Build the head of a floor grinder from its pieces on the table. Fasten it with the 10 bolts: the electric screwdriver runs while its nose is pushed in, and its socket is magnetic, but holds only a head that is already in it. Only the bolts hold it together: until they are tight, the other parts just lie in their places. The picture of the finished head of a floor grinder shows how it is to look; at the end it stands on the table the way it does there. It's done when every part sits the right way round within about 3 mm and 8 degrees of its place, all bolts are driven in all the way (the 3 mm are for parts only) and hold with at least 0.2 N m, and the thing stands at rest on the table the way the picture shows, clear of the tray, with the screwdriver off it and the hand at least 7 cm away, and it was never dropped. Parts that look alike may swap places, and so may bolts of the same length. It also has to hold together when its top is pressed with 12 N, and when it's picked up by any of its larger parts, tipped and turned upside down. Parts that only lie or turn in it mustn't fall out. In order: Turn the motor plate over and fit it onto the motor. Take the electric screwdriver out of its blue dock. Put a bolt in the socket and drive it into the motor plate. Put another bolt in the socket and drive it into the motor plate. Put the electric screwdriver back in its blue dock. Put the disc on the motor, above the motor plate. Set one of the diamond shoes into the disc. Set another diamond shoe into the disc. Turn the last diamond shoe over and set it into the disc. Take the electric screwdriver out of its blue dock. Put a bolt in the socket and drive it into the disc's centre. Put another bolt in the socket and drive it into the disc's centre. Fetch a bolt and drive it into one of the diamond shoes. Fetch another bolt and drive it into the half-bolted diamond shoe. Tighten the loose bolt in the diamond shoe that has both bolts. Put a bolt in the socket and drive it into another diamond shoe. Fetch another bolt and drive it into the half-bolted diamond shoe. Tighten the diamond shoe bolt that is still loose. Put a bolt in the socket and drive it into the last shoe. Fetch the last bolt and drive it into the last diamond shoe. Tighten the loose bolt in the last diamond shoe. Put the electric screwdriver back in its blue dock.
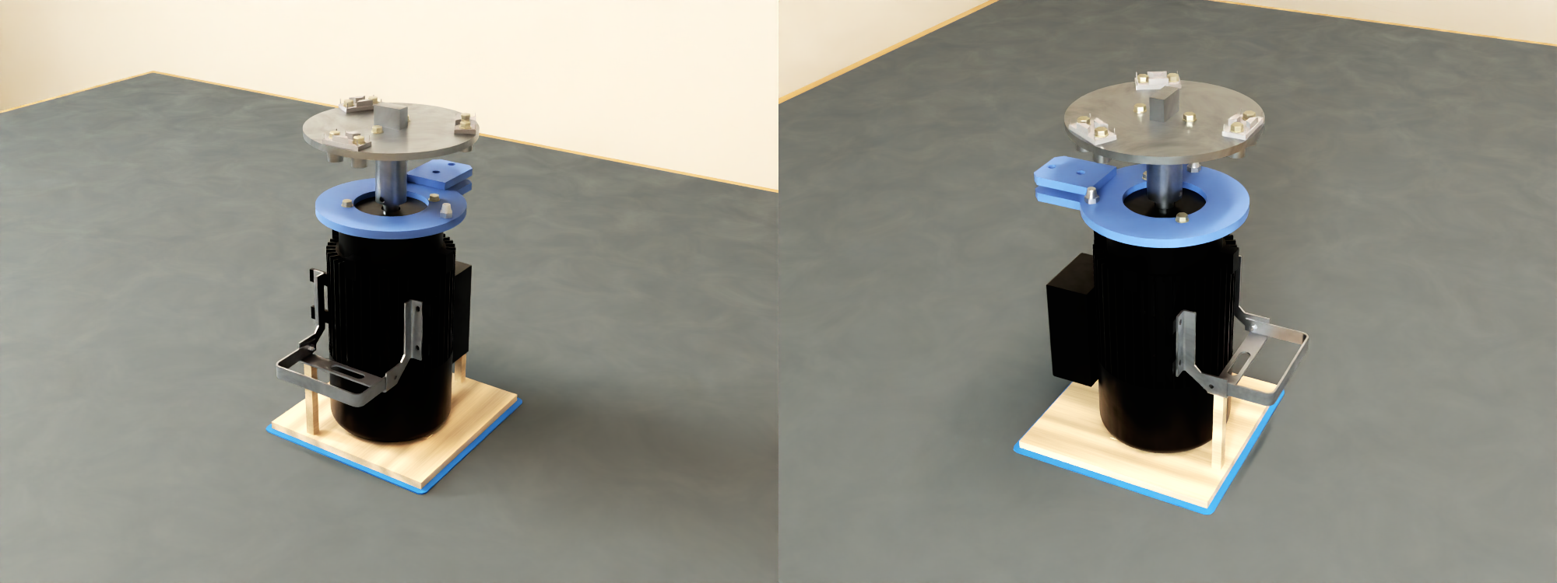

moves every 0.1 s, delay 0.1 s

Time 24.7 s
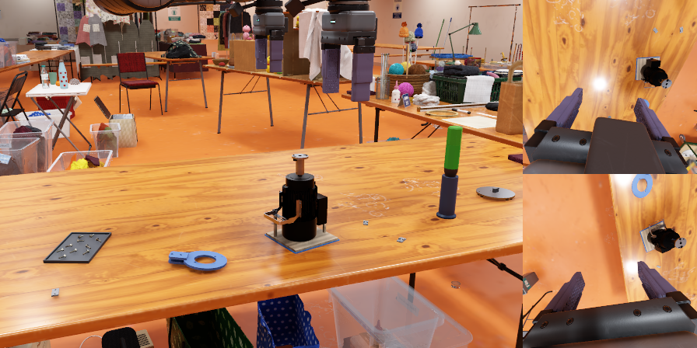C516 R536531460501600500465500594094e465485404 L504531569500600499534499406094e428485523

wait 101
B500503497
B500508490
B500514482
B500520474
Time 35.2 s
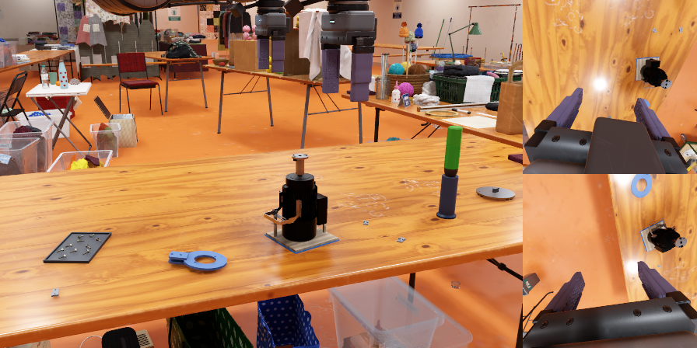C516 R536531459501600500467500594094e464485405 L506531569500600499532499405094e428485524

B501526466
B501532460
B502537453
B502542447
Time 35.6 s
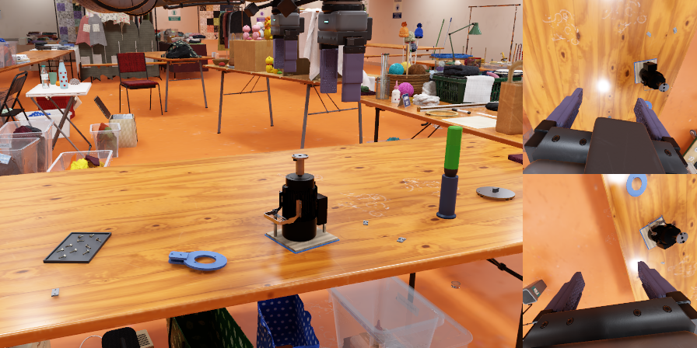C516 R533531459501600500478500598094e456485412 L516531571500600499522499402094e433484534

B502546441
B503550436
B503553432
B504556428
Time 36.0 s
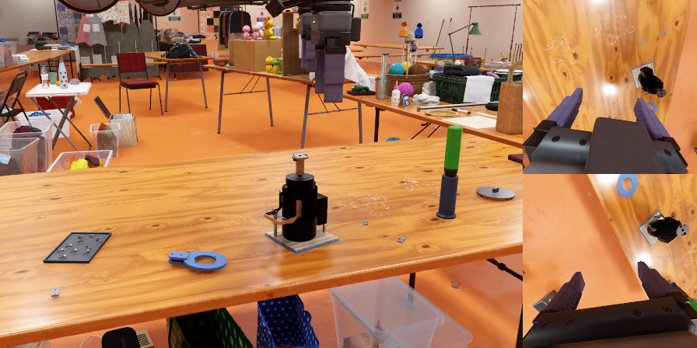C516 R528531458501600500497500600094e445485426 L533531571500600499503499400094e444484550

B504558425
B504560423
B504562421
B505563420
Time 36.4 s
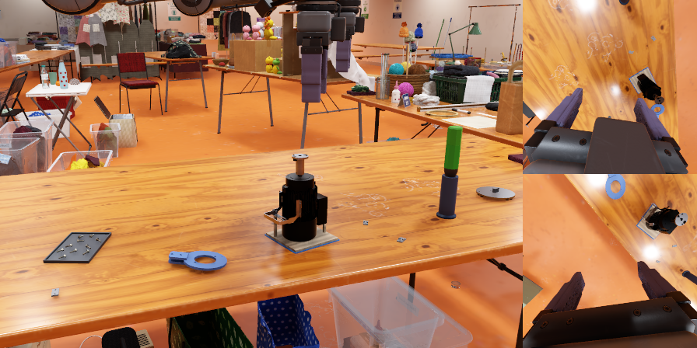C516 R522531458501600500520500598094e434485446 L553531567499600499479499402094e462484567

B505563419
B505562419
B504561421
B504559424
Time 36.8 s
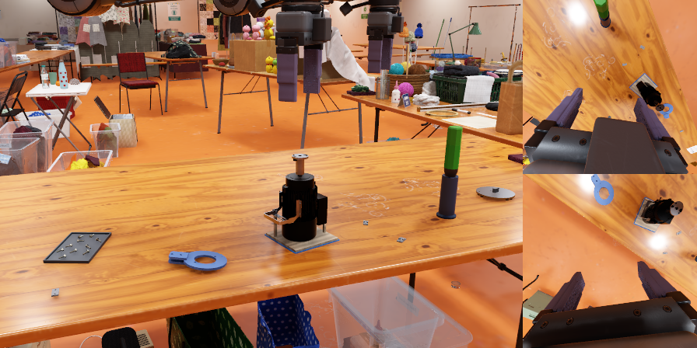C516 R516531460501600500544500590094e428485470 L574531558499600500455499411094e485484581

B504557427
B504555430
B503552434
B503548438
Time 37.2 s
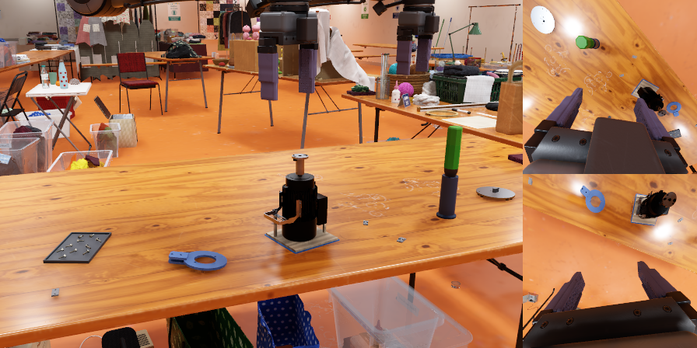C516 R512531463501600499563500577094e427485493 L590531545499600500436499423094e509484588

B502543444
B502539450
B501534456
B501529463
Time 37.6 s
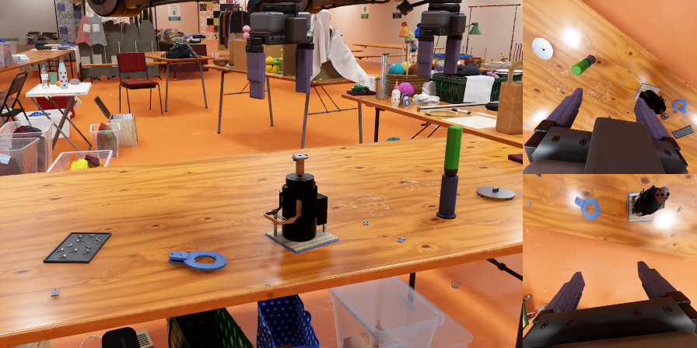C516 R509531465501600499575500566094e431485511 L599531534499600500424499435094e528484589

B500523471
B500517478
B500511485
B500505493
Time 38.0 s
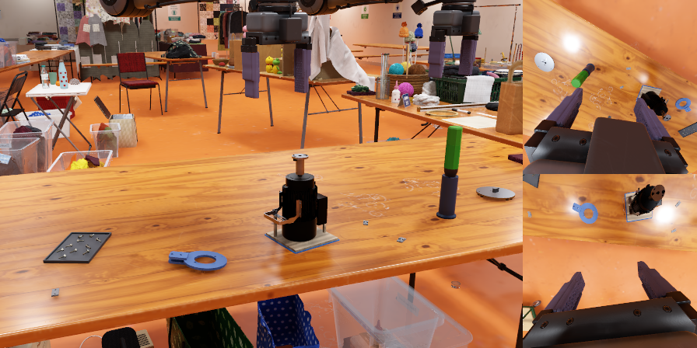C516 R507531467501600499581500559094e434485520 L603531528499600500419499441094e538484589

hold
hold
hold
hold
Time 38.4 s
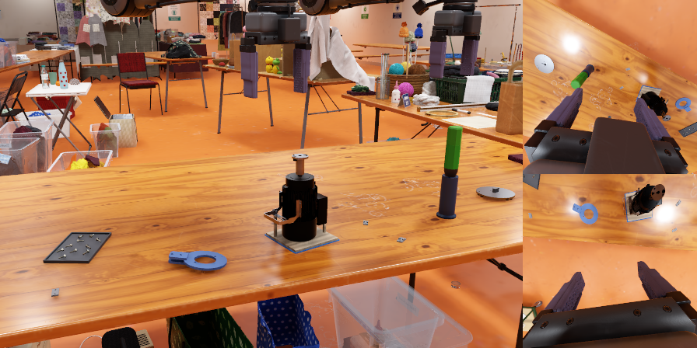C516 R507531467501600499581500559094e434485521 L604531527499600500419499442094e539485588

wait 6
R500503500 L500503500
R500509500e500509500 L500509500e500509500
R500517500e500519500 L500517500e500519500
R499523500e500525500 L500523500e501525500
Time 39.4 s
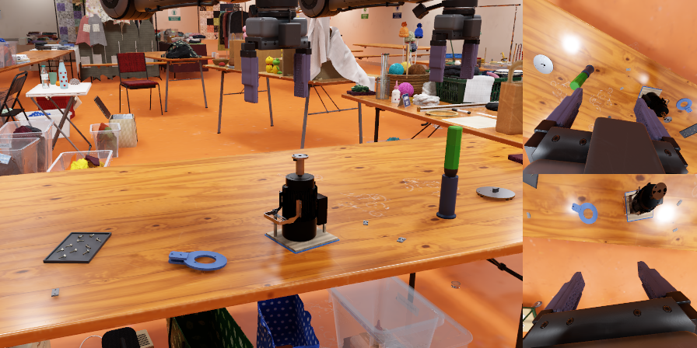C516 R507534467501600499581500558094e434487521 L604534527499600500419499442094e539486588

R500525500e500527500 L500525500e501527500
R500525500e500527500 L500525500e500527500
R500521500e500525500 L500521500e500526500
R500515500e501520500 L500515500e501520501
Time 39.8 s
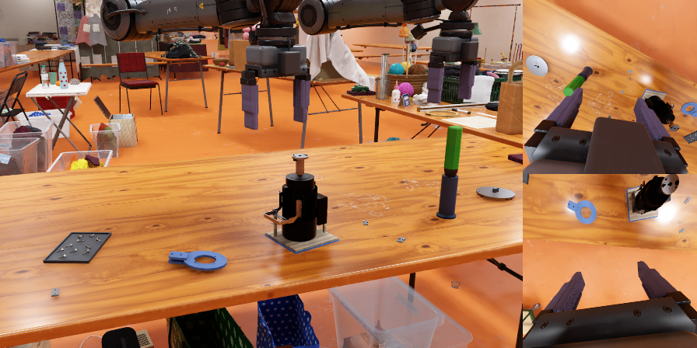C516 R507545467501600499581500558094e434497521 L603545527499600500419499442094e539496588

hold
R501501500
hold
hold
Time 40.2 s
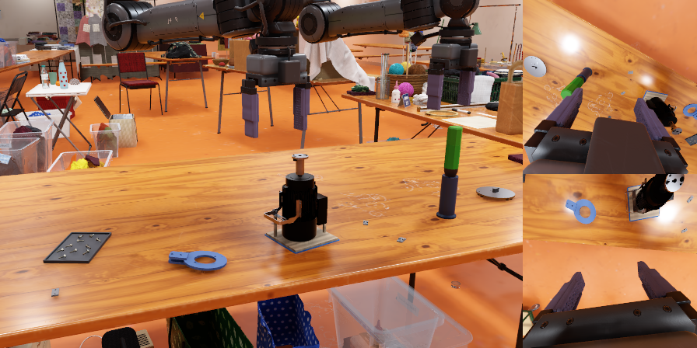C516 R507548467501600499581500558094e435502521 L604547527499600500419499442094e539501589

hold
L500501500
hold
hold
hold
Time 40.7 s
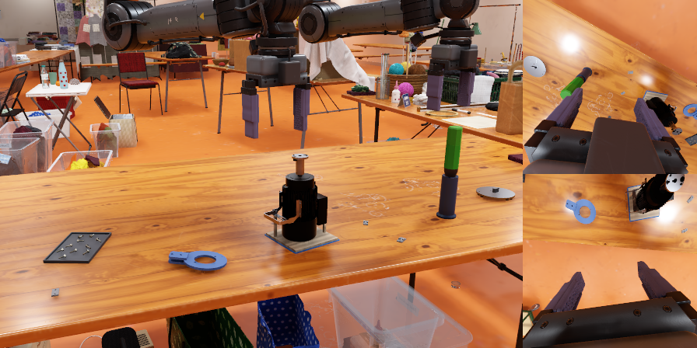C516 R507548467501600499581500558094e435502521 L604548527499600500419499442094e539501588

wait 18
R499501500
R496504500500499500500
R492508499500498500497
R488513499500495500500
R486516499500491500494
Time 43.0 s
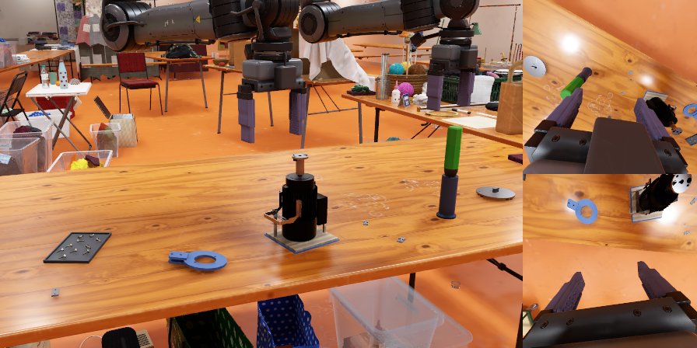C516 R505550467501600499580500561094e433502522 L604548527499600500419499442094e539501588

R487516499500487501500
R488515499500484501500
R490513499499482500500
R489512499500482500497
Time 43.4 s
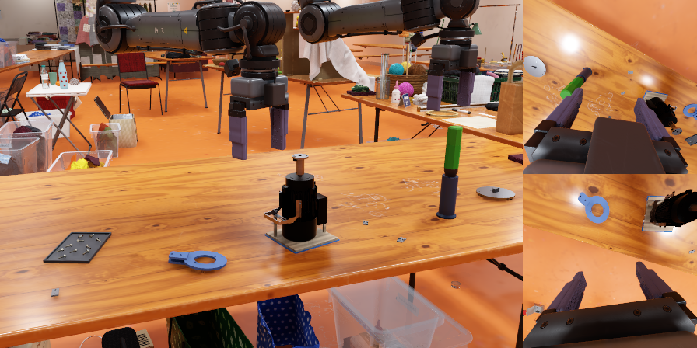C516 R499557466500600499565501576088e430503524 L604548527499600500419499442094e539501588

R489512500500482501507
R490512500500482501500
R490512500500482500500
R491512500500483500496
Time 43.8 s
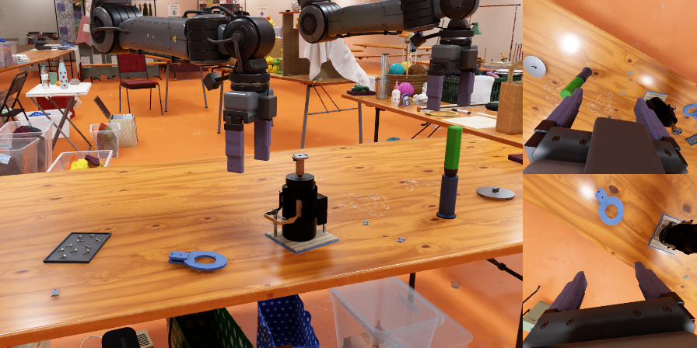C516 R495563466500600499541501591085e426504524 L604548527499600500419499442094e539501588

R491511500500483501500
R491511499500482501495
R491511500500482501505
R491510500500482501500
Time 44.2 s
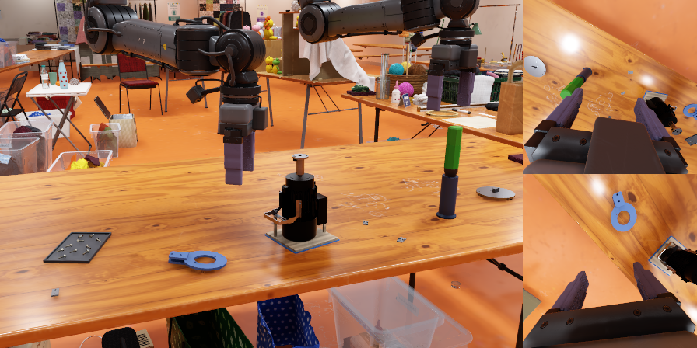C516 R491568466499600499514502599080e424504524 L604548527499600500419499442094e539501588

R491510500500482500500
R492510500500483500496
R492510501500483501500
R493509500501482501494
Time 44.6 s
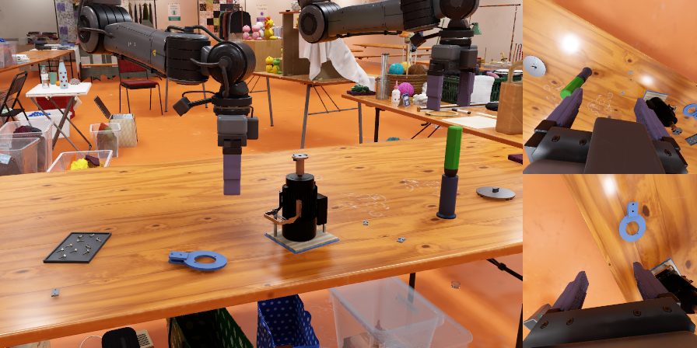C516 R487573466498600498486502599080e420504523 L603548527499600500419499442094e539501588

R493509500501482501504
R492509500500482501500
R493509501500482501500
R493509501501483501496
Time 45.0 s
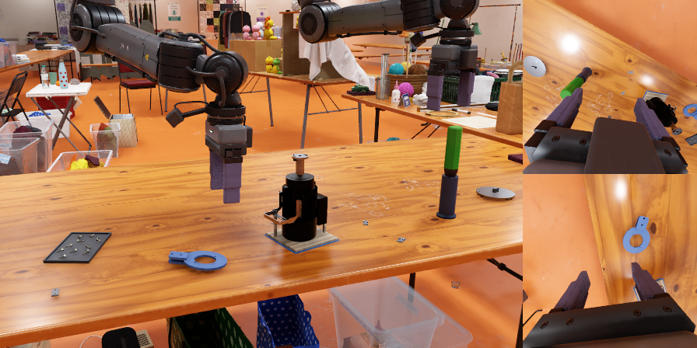C516 R484577467497600498459501591074e417504520 L604548527499600500419499442094e539501588

R494509501501483500500
R494508501500482500495
R493508501500482501505
R494507501501482501500
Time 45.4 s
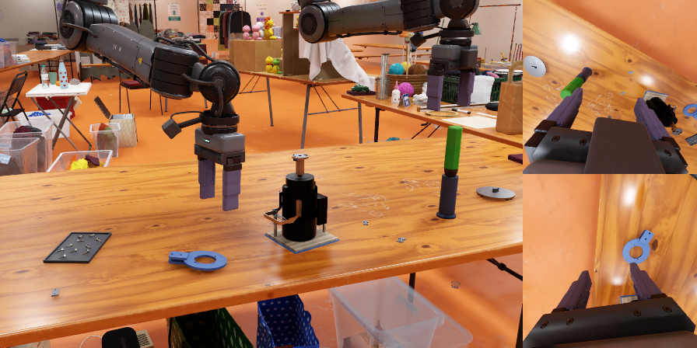C516 R482581467497600498435500576069e414503516 L603548527499600500419499442094e539501588

R495507501501482501500
R495507501501482501496
R494507501501482501500
R495506501501483501494
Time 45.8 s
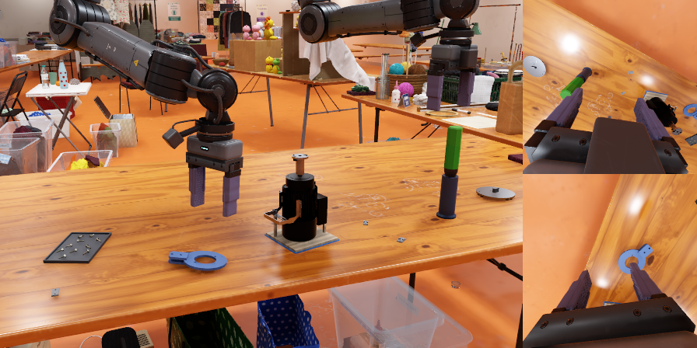C516 R479584468496600498417498555069e411502511 L604548527499600500419499442094e539501588

R495506502501483501500
R495507502501482501500
R495507502501482501500
R496506501501482501497
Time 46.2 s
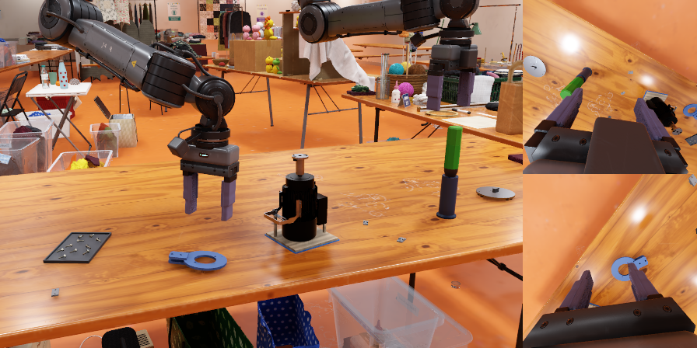C516 R477587469494600498405495530063e409500506 L604548527499600500419499442094e539501588

R496506502501482501500
R496505502501482501500
R497505502501483501500e497498493
R497505502501483501496
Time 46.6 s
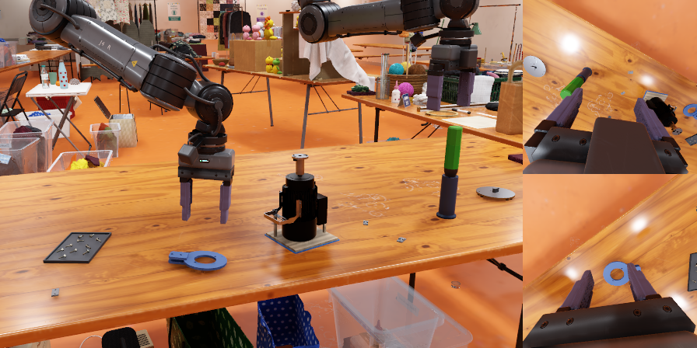C516 R475590470493600497400493502060e408498501 L604548527499600500419499442094e539501588

R497505503501482501500
R497504502501482501500
R497504502501482501500
R498504502501482501497
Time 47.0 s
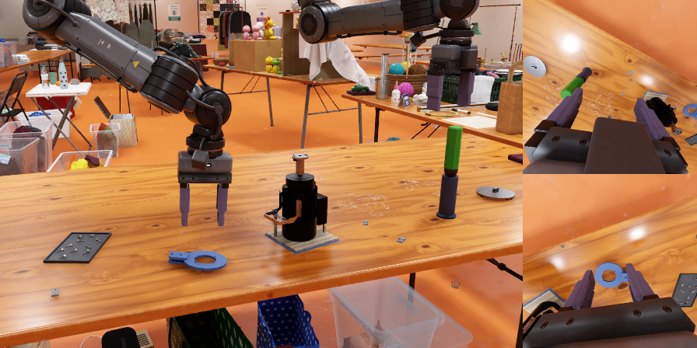C516 R474592472493600497404492475056e407496497 L604548527499600500419499442094e539502588

R498504503501483501507
R498504503501483502500
R499504503501482502500
R499503503502482501496
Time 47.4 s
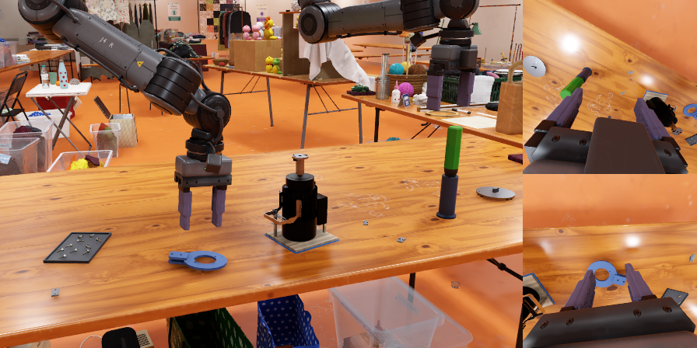C516 R472594473491600496415490449053e407494493 L604548527499600500419499442094e539502588

R499503503502482501500
R498503503501482501494
R499505505501483501504
R498507507501483502500
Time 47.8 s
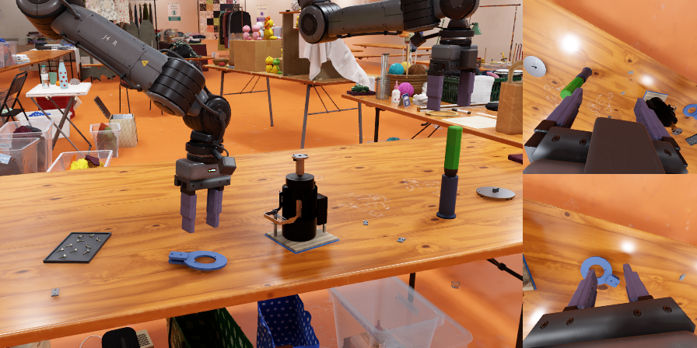C516 R472595475491599495432490427047e407493489 L604548527499600500419499442094e539502588

R498508508502483502500
R498509508502484501495
R498512508501487501500
R497516508501490501500
